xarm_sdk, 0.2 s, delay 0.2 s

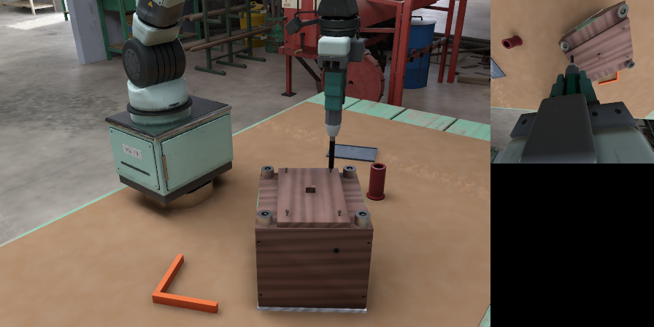R 468 24 351, 0 0 -100, 32 -95 0, 29. Camera 890 -694 634, -61 66 -45, 75 66 -4
arm.set_servo_cartesian([468.4, 23.7, 351.1, 179.9, 0.0, 18.9])
arm.set_gripper_position(262)

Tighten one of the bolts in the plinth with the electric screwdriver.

arm.set_servo_cartesian([468.3, 24.0, 345.7, 180.0, 0.0, 18.9])
arm.set_gripper_position(1)
